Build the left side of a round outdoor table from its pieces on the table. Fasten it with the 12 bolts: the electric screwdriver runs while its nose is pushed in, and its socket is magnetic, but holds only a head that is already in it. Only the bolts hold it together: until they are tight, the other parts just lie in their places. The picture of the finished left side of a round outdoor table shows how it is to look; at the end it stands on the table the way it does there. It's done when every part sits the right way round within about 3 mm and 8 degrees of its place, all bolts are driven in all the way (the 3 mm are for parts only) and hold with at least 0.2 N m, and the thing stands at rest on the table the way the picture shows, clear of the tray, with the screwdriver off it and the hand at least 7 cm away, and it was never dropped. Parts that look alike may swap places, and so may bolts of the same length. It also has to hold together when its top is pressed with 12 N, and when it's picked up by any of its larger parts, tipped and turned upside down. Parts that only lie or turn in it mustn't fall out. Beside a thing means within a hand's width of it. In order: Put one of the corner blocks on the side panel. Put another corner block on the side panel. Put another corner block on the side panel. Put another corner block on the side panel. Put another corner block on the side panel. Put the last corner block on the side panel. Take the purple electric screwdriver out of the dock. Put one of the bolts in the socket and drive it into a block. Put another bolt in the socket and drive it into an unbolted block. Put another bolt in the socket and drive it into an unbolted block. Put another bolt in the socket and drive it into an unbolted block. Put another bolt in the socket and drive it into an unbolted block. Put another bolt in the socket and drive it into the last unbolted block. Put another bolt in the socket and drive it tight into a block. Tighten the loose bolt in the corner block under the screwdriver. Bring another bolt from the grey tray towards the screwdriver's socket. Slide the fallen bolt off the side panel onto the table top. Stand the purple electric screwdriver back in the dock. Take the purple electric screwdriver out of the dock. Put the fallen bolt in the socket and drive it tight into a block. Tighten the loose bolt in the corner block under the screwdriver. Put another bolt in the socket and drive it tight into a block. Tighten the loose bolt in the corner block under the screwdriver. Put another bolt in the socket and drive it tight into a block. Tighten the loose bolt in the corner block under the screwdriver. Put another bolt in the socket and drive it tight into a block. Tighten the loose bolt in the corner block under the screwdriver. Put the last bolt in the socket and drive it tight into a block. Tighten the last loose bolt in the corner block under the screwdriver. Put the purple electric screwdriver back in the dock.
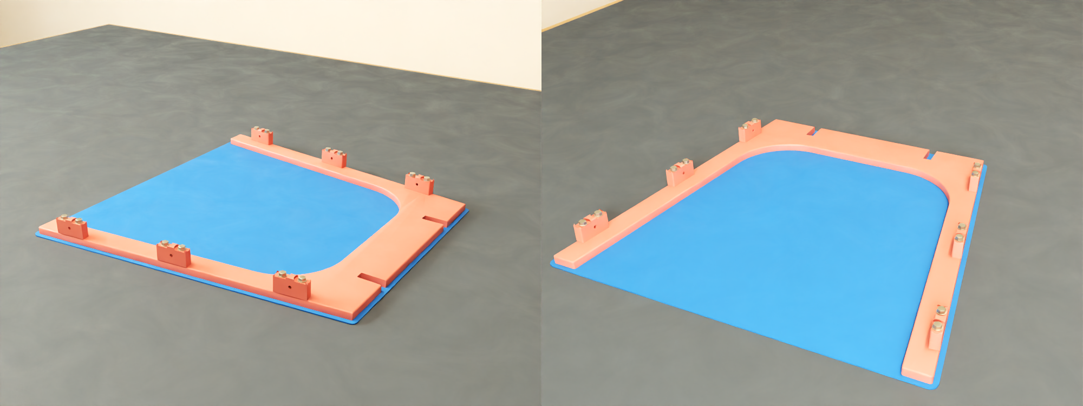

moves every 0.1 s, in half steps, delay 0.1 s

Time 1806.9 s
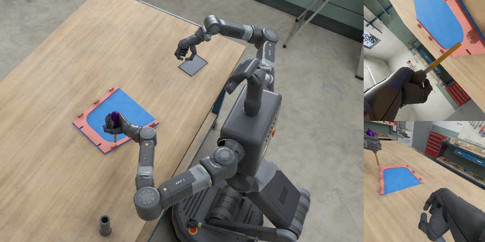C553 R546859604497594465400500509000t518536607i518558608m506543574r490540566l478539559e647837629 L458862502401510488511486402000t536437603i520465571m505466571r491470566l479471565e512841407

L501512498i501492485
L500516500
L502514501
L502512501l499490481
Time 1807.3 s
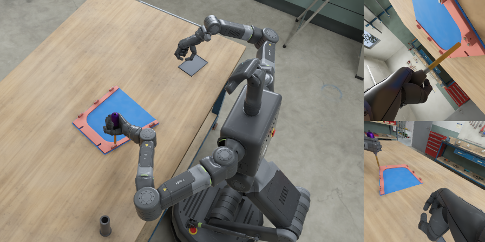C553 R546859604497594465400500509000t518536607i518558608m506543574r490540566l478539559e647837629 L458864502401510488511486402000t536437603i520464571m505466571r491470566l479471565e512842407

L502508501498500499500
hold
L503500500500500497500l500490481
hold
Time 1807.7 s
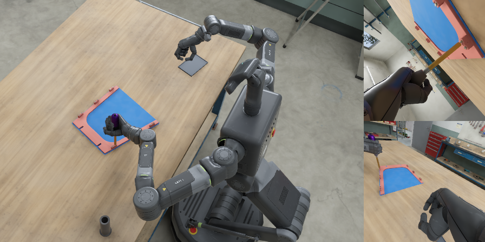C553 R546859604497594465400500509000t518536607i518558608m506543574r490540566l478539559e647837629 L458866502401510488511485402000t536437603i520464571m505466571r491470566l478471565e512843408

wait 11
Lr499488490l501490480
hold
hold
Lm501491486
hold
Ll500490481
hold
hold
Lm500492486
hold
L500498500
Lm499491486r498488490
L500498500
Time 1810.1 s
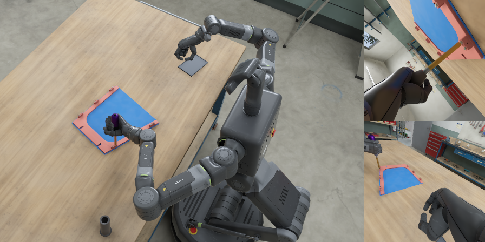C553 R546859604497594465400500509000t518536607i518558608m506543574r490540566l478539559e647837629 L458867502401510488510485402000t536437603i520464571m506466571r491470566l479471564e512843408

hold
L501498498
L501500498
L501502498
L501502498
